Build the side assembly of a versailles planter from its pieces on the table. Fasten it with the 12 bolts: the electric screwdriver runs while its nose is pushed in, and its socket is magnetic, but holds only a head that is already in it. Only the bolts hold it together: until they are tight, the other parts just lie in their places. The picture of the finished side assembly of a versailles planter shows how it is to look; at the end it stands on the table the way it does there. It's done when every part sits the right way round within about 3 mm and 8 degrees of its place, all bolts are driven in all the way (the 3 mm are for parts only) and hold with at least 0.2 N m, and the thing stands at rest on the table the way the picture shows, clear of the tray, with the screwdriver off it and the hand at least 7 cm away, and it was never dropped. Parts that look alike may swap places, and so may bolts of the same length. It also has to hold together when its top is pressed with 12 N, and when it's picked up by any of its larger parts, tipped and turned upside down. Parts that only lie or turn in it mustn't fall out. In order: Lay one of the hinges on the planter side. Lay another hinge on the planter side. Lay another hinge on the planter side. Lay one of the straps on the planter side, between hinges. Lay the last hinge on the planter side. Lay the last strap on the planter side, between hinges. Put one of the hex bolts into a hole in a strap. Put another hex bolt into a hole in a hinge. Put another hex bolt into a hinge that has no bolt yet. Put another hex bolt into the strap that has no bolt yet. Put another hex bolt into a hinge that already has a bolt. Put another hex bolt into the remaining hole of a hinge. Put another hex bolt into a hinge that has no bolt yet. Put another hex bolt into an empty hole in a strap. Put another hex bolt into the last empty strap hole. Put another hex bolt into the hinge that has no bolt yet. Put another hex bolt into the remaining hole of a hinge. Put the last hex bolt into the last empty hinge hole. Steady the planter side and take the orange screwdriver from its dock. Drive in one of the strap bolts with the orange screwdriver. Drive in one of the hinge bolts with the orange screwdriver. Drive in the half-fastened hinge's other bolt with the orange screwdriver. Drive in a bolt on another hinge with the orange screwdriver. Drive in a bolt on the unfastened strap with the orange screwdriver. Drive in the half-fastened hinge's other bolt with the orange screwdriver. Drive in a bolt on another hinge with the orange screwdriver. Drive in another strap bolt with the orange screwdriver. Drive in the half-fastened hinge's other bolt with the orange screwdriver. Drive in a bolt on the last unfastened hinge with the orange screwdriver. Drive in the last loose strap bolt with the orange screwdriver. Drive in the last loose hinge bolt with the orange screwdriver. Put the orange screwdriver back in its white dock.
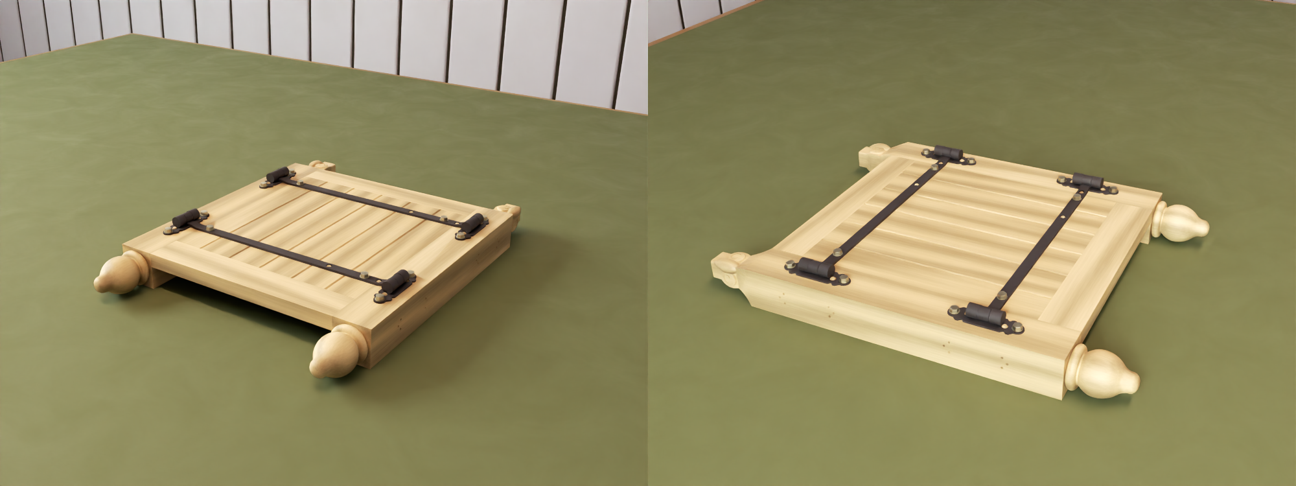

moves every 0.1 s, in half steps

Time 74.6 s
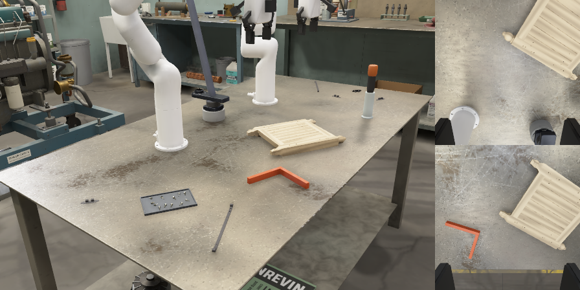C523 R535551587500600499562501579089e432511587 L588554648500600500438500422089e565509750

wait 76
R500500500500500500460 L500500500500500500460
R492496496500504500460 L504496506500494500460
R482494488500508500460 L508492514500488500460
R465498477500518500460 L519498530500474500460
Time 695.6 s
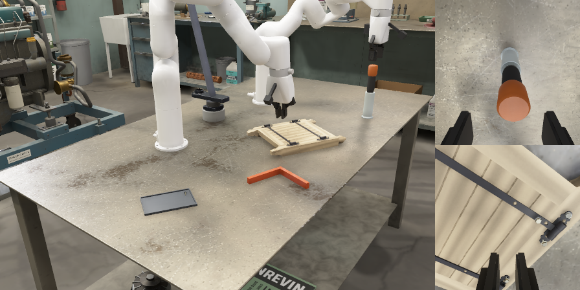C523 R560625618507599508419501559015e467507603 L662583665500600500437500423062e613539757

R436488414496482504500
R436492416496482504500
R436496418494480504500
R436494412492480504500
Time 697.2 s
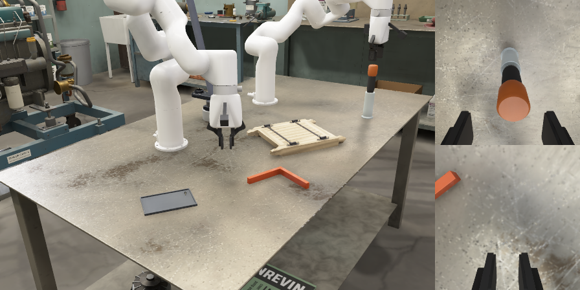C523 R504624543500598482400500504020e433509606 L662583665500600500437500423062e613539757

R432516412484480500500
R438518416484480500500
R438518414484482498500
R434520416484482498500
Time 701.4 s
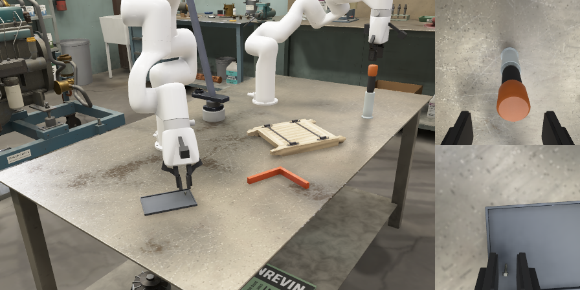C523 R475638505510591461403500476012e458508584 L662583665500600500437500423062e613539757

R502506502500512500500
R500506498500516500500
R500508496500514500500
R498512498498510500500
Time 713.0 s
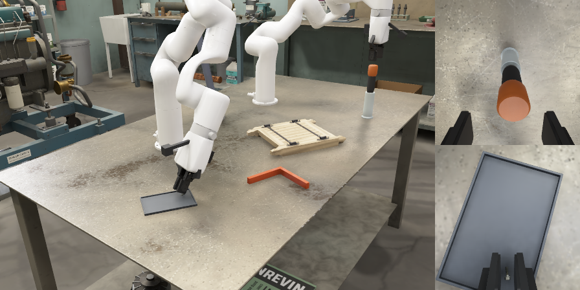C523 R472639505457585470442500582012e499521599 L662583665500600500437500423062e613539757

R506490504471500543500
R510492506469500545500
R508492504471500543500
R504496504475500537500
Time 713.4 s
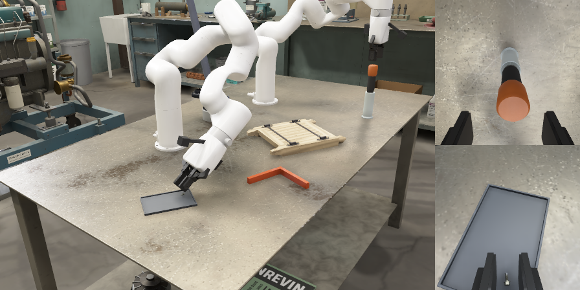C523 R473638506436563456443500582020e516543618 L662583665500600500437500423062e613539756

R506498502481500528500
R502498502486500520500
R502498500490500514500
R500502500494500510500
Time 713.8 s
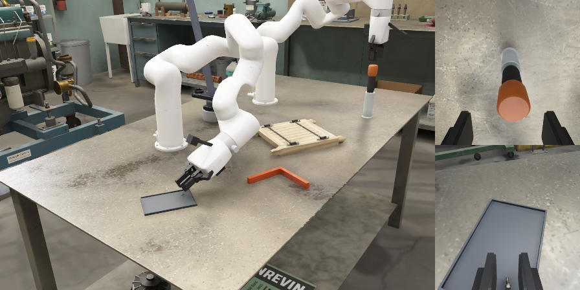C523 R473637506427545449443500582020e520557627 L662583665500600500437500423062e612539757

R500502500496500506500
R504504502
hold
hold
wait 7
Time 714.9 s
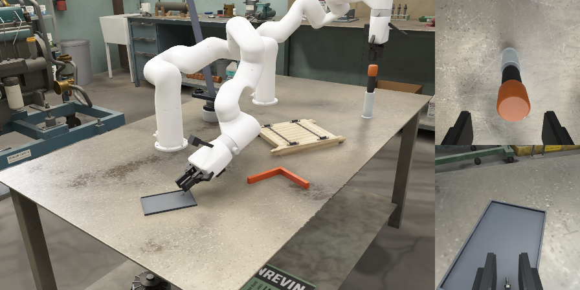C523 R474638506426543448442500582020e521560628 L662583665500600500437500423062e613539757

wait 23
R500500500500500502491
R500502500500496502500
R500504500500492500500
R500504502500488500500
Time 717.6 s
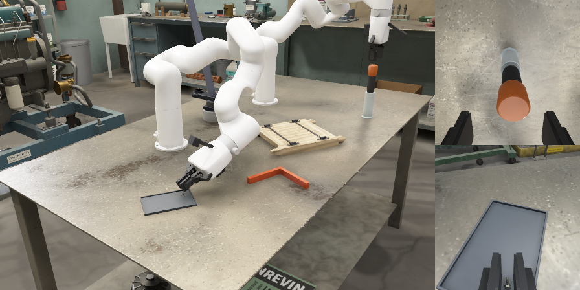C523 R474638506427543447441499581011e520560628 L662583665500600500437500423062e613539757

R502506504500486500500
R502510504500488500500
R500512502500492498500
R500514500
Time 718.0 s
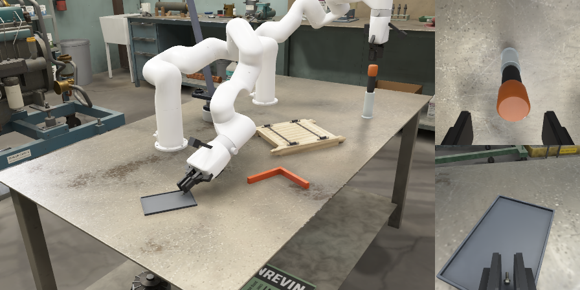C523 R474640507432543441434500575011e520561631 L662583665500600500437500423062e613539757

R498512498500498500500
R502508498
R502506500
hold
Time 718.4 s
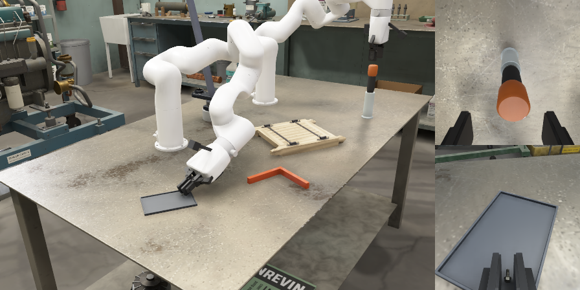C523 R474642507433543440433500574011e520562630 L662583665500600500437500423062e613539757

R498504500
hold
R498502500500500500489
hold
hold
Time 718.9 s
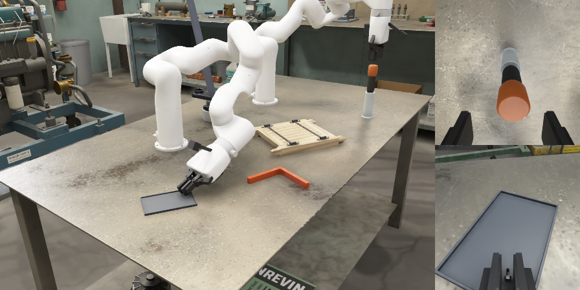C523 R474642507433543440433500574007e520563630 L662583665500600500437500423062e613539757

hold
R500500502
hold
R500502500
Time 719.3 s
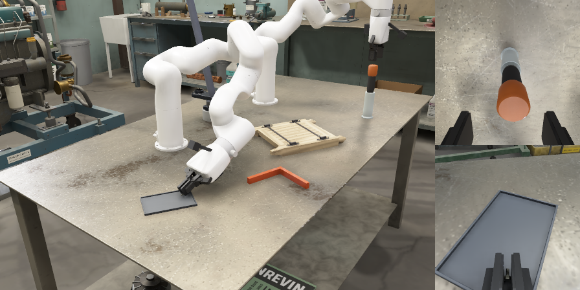C523 R474642507433543440433500574006e520563630 L662583665500600500437500423062e613539757

hold
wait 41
R500498500
R502486500
R510468504502500498500
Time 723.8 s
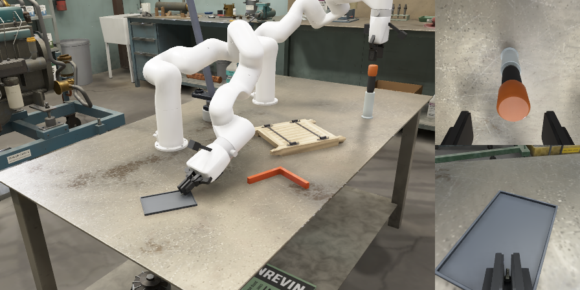C523 R474641507433543440433500574006e520562631 L662583665500600500437500423062e613539757

R526454513508502492500
R545452527514504484500
R565452540519508476500
R577458552523508471500
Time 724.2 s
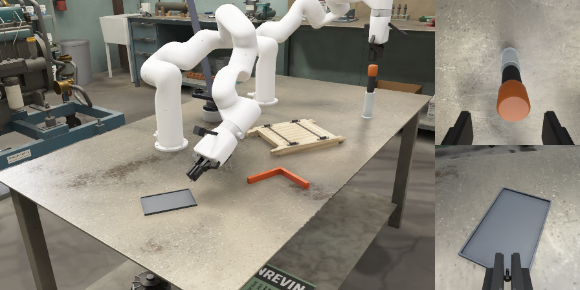C523 R483631512437556446435500576006e511546635 L662583665500600500437500423062e613539756

R585466558525508469500
R590474562525510467500
R592478562525510469500
R594480564525510469500
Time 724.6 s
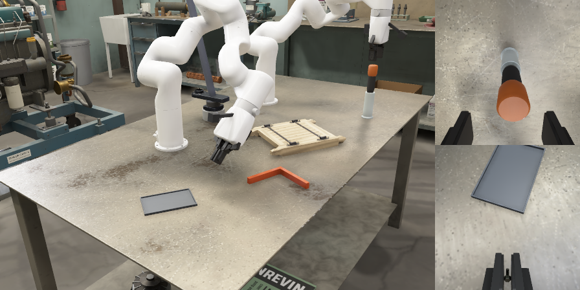C523 R499626523448575458439501579006e497530636 L662583665500600500437500423062e613539756

R594482564523510467500
R594484566523510467500e449456479
R594488566521508467500
R596490566519508470500
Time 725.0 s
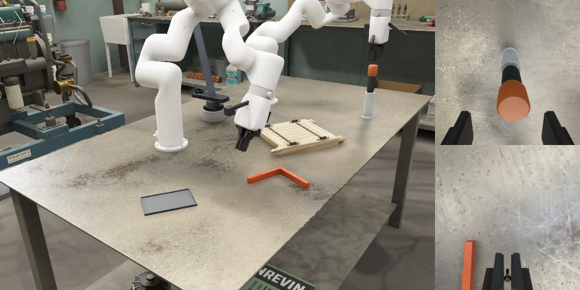C523 R520622538467591476445502583006e486521633 L662583665500600500437500423062e613539757

R596494568519510470500
R594494566519510470500
R594496566517508470500e479480474
R596498566513508472500
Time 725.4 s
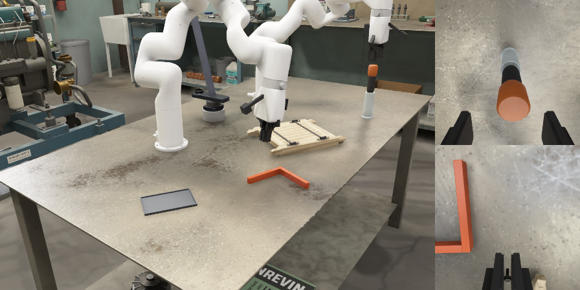C523 R540621553487599490450502587006e482517629 L662583665500600500437500423062e612539757

R594502566513508474500
R596502566511508476500
R589504560510510480500
R588506562508508482500
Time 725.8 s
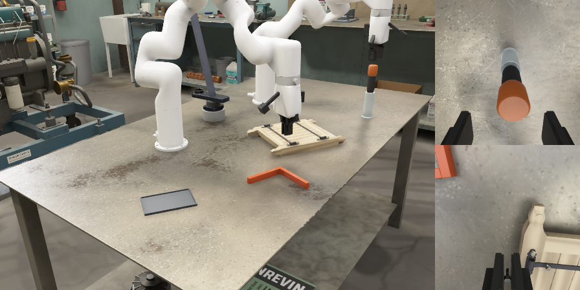C523 R560622566503600499456502590006e482516626 L662583665500600500437500423062e613539757

R586508560506508484500
R588510562504508488500
R583514558502508494500
R573518552502506498500
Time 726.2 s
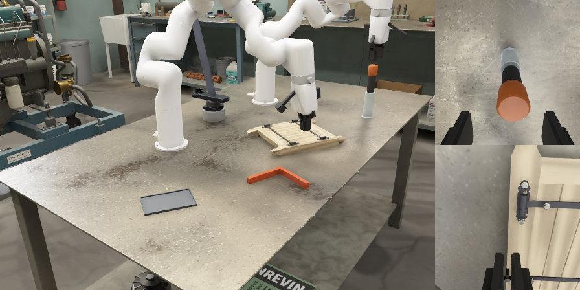C523 R578624579511599501462503592006e489520629 L662583665500600500437500423062e612539757

R555518539500504500500
R541516525500504498500
R526516517
R514516510500502500500
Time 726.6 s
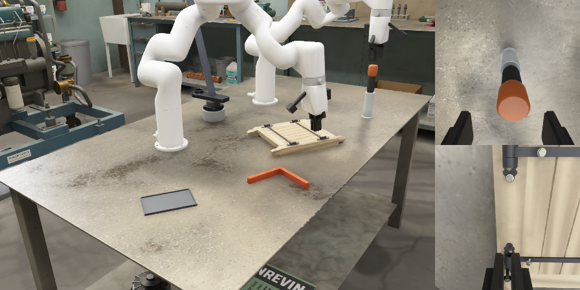C523 R587627586511599501465503593006e494526632 L662583665500600500437500423062e612539757

R508516506
R504512502
hold
hold
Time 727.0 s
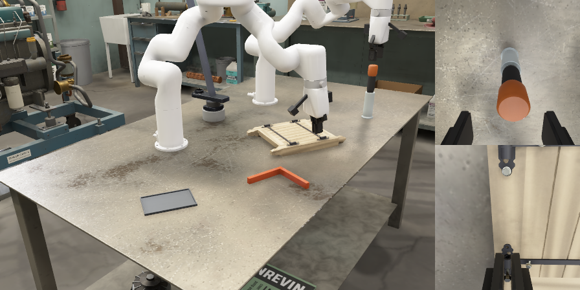C523 R588629586511599501465503594006e496527632 L662583665500600500437500423062e612539757

hold
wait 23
R500502498
R498504498500500498500
R494508498
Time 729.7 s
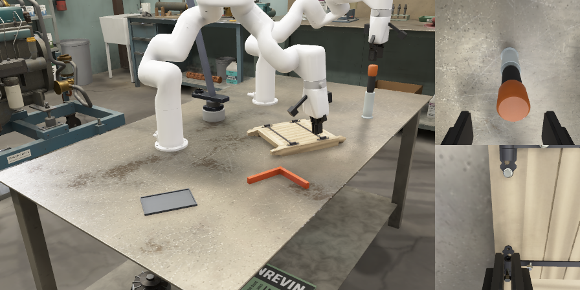C523 R588630586512599501465503594006e496527632 L662583665500600500437500423062e613539757

R494508498500500496500
R494510498
R496508498
R496510498502500500500
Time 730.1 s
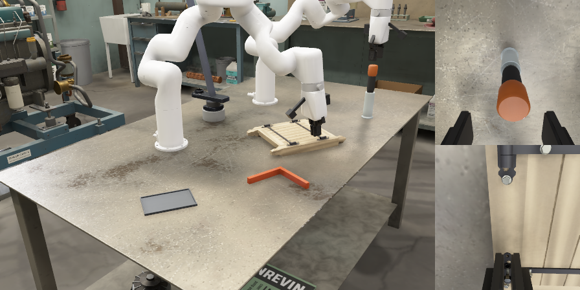C523 R587632586513599501465503594006e496527632 L662583665500600500437500423062e612539757

R496510496
R498510498
R500508502
R500508500
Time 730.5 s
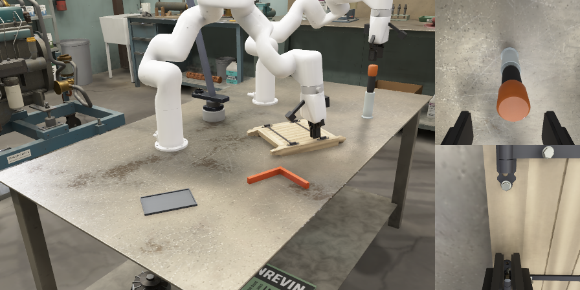C523 R586634586513599502465503594006e496527632 L662583665500600500437500423062e612539757

R500506498
hold
R500502500
R498502500
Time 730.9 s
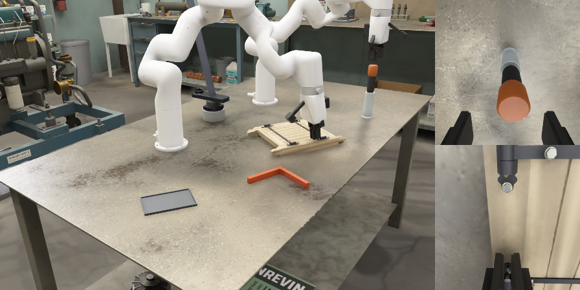C523 R586635586513599502465503594006e497527632 L662583665500600500437500423062e612539757

hold
R500502500
R500502500
R500504500
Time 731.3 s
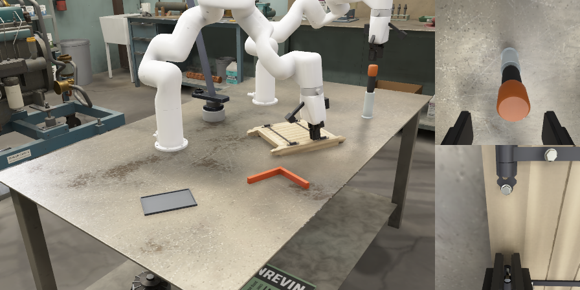C523 R586635585513599502465503594006e497527632 L662583665500600500437500423062e612539757

hold
hold
R500504500
R500506500
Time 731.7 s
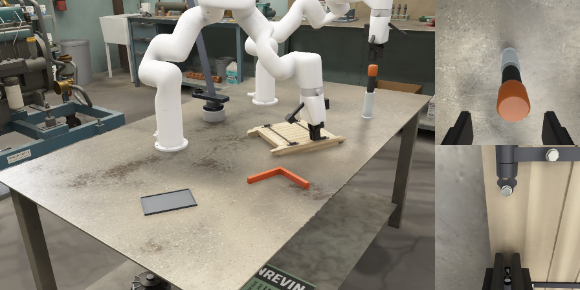C523 R586636585513599502465503594006e497528632 L662583665500600500437500423062e613539757

hold
R500504500
R500504500
R500504502
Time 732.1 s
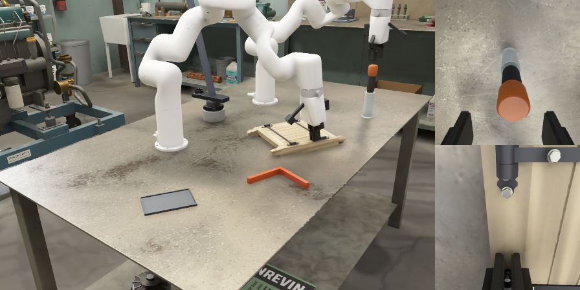C523 R586636585513599502465503594006e497528632 L662583665500600500437500423062e613539757

hold
hold
hold
hold
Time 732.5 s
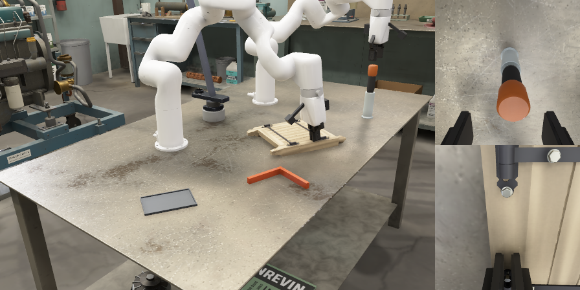C523 R586636585513599502465503594006e497528632 L662583665500600500437500423062e613539757

hold
hold
hold
hold
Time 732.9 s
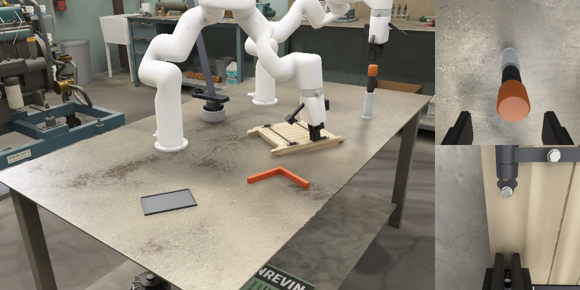C523 R586636585513599502465503594006e497528632 L662583665500600500437500423062e613539757

hold
hold
hold
hold
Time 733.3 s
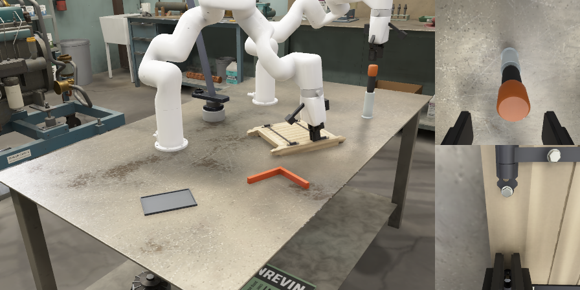C523 R586636585513599502465503594006e497528632 L662583665500600500437500423062e613539757

hold
hold
hold
hold
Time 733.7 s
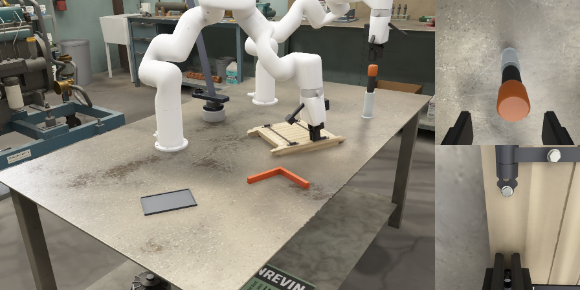C523 R586636585513599502465503594006e497528632 L662583665500600500437500423062e613539757

hold
hold
hold
hold
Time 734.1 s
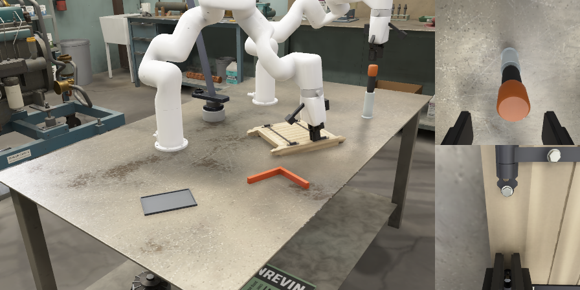C523 R586636585513599502465503594006e497528632 L662583665500600500437500423062e613539757

hold
hold
hold
hold
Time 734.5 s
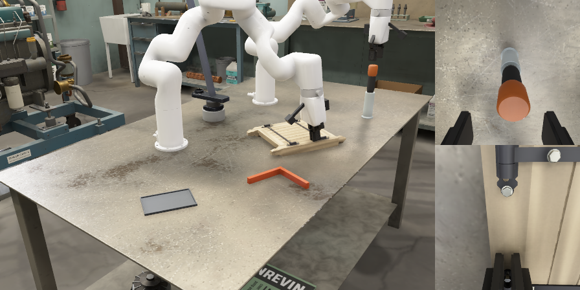C523 R586636585513599502465503594006e497528632 L662583665500600500437500423062e613539757

hold
hold
hold
hold
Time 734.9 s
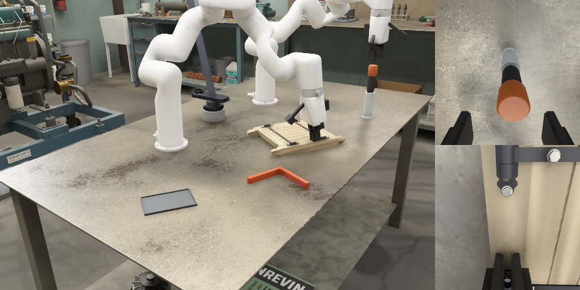C523 R586636585513599502465503594006e497528632 L662583665500600500437500423062e613539757

hold
hold
hold
hold
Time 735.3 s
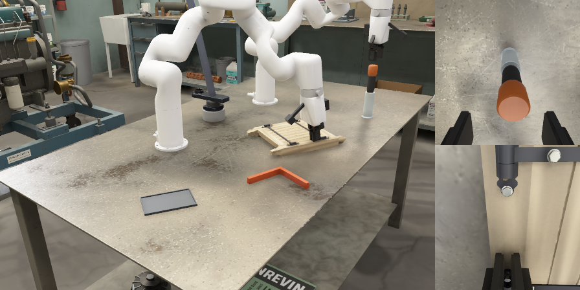C523 R586636585513599502465503594006e497528632 L662583665500600500437500423062e613539757

hold
hold
hold
hold
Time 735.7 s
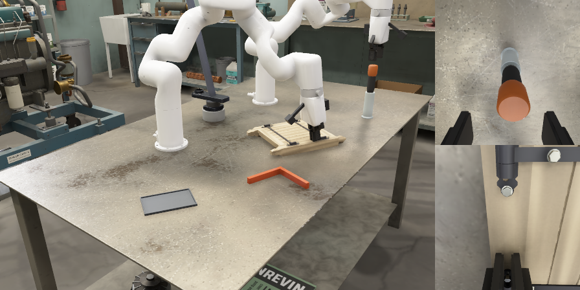C523 R586636585513599502465503594006e497528632 L662583665500600500437500423062e613539757

hold
hold
hold
hold
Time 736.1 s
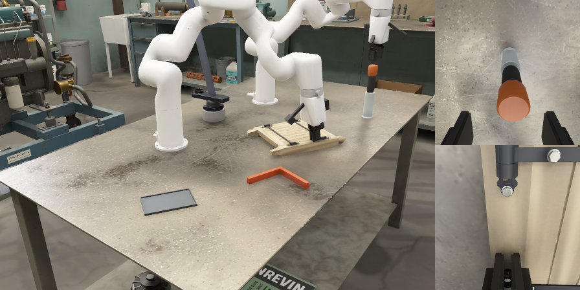C523 R586636585513599502465503594006e497528632 L662583665500600500437500423062e613539757

hold
hold
hold
hold
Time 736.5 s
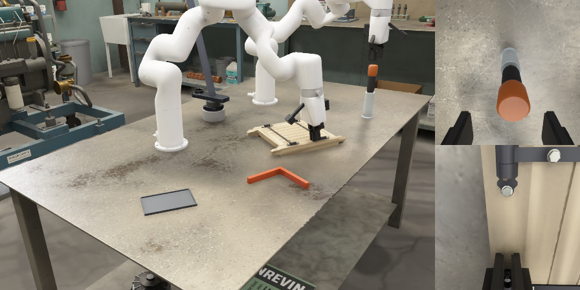C523 R586636585513599502465503594006e497528632 L662583665500600500437500423062e613539757

hold
hold
hold
hold
hold
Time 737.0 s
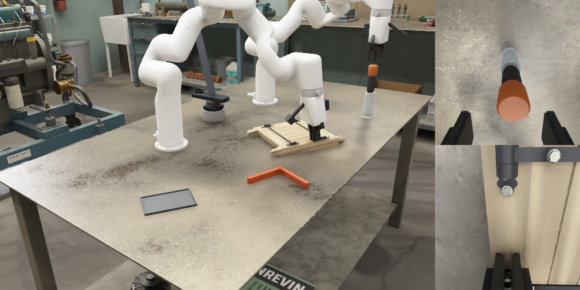C523 R586636585513599502465503594006e497528632 L662583665500600500437500423062e613539757

hold
hold
hold
hold
hold
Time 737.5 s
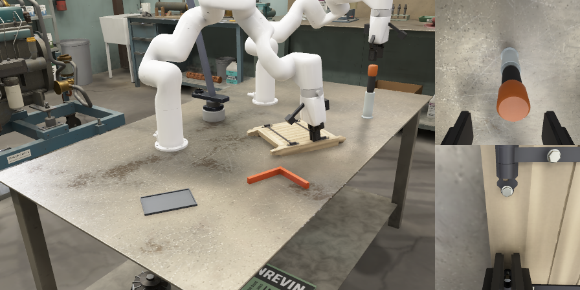C523 R586636585513599502465503594006e497528632 L662583665500600500437500423062e613539757

hold
hold
hold
hold
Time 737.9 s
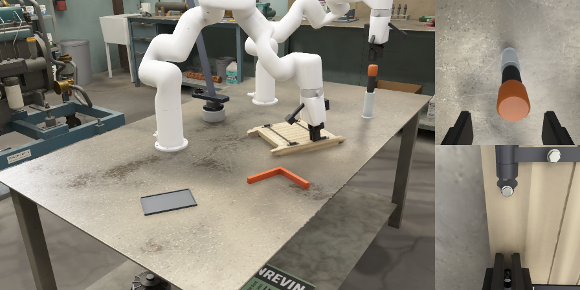C523 R586636585513599502465503594006e497528632 L662583665500600500437500423062e613539757

hold
hold
hold
hold
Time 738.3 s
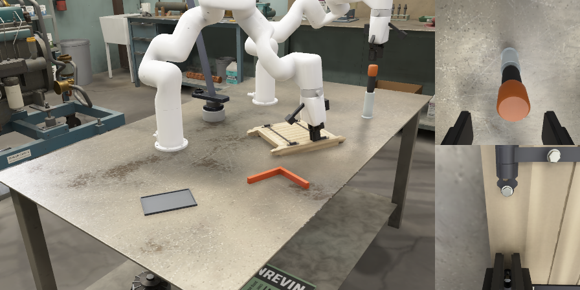C523 R586636585513599502465503594006e497528632 L662583665500600500437500423062e613539757

hold
hold
hold
hold
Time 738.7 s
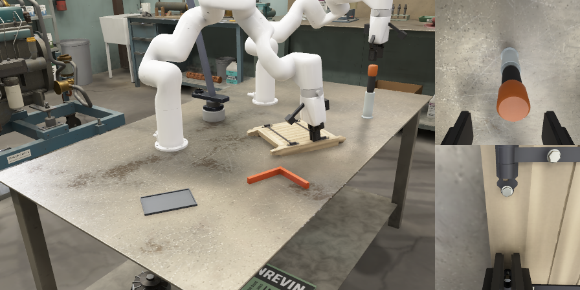C523 R586636585513599502465503594006e497528632 L662583665500600500437500423062e613539757

hold
hold
hold
hold
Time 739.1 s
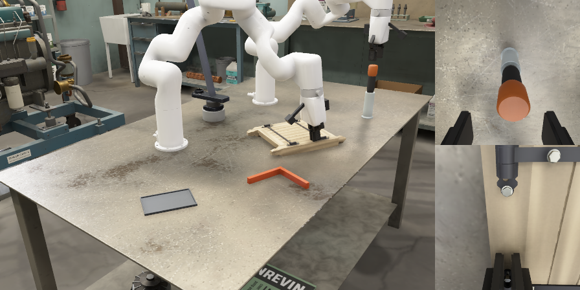C523 R586636585513599502465503594006e497528632 L662583665500600500437500423062e613539757

hold
hold
hold
hold
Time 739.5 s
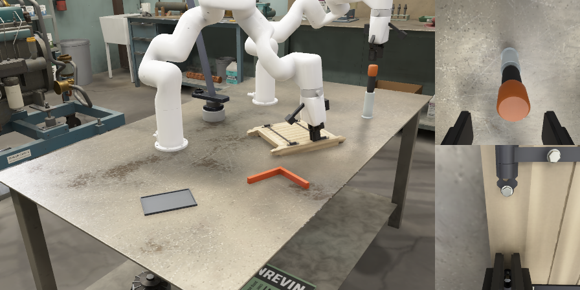C523 R586636585513599502465503594006e497528632 L662583665500600500437500423062e613539757

hold
hold
hold
hold
